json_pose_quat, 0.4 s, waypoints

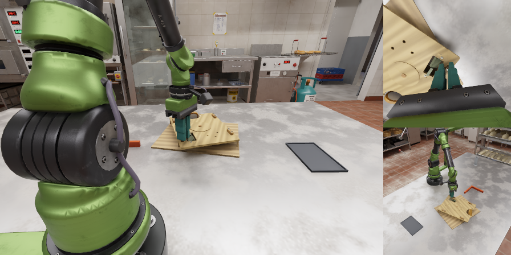R 316 -109 59, 0 0 -100, -84 55 0, 11. Camera -174 -122 314, 90 -2 -43, -3 -100 -1
{"arm": {"position": [0.316, -0.109, 0.059], "rotation": [0.001, 0.476, -0.879, 0.001], "gripper": 0.011}}

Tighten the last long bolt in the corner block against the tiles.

{"arm": {"position": [0.316, -0.107, 0.058], "rotation": [0.001, 0.378, -0.926, 0.000]}}
